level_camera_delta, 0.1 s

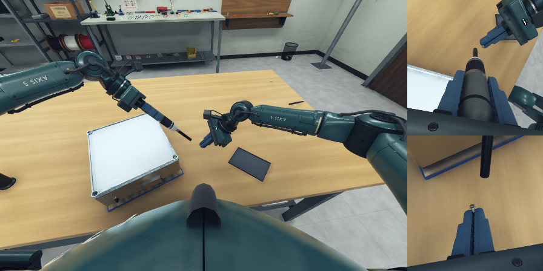R 0 464 372, -60 80 -2, -23 -15 96, 2. L -154 321 379, 63 78 0, 50 -41 -76, 29. Base. Head 0 48. Camera 530, 0 74 67, 100 0 0

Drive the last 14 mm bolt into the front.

R485499504486519507499 L503504499500500499486 B500500500
